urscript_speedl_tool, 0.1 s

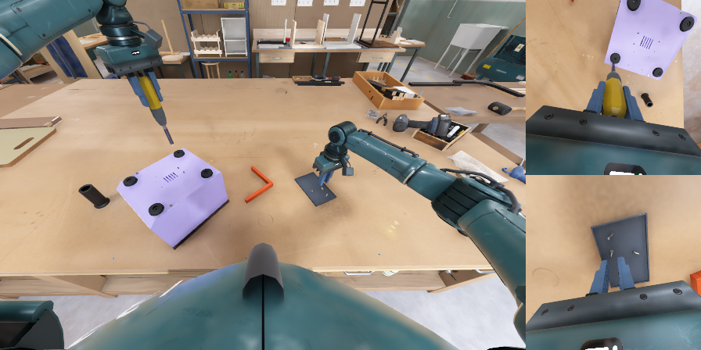R 231 494 446, -1 100 1, -91 0 -42, 17. L -300 198 477, 0 100 0, -56 0 -83, 29. Base. Head 0 46. Camera 541, 0 72 69, 100 0 0

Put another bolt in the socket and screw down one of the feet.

speedl(in_tool([0.000, 0.000, 0.000, 0.00, 0.00, 0.00]), a=5) # right
rq_move(216) # right
speedl(in_tool([-0.001, -0.003, 0.022, 0.00, 0.00, 0.00]), a=5) # left
rq_move(255) # left
set_base([0.000, 0.000, 0.00])
set_head([0.00, 0.00])
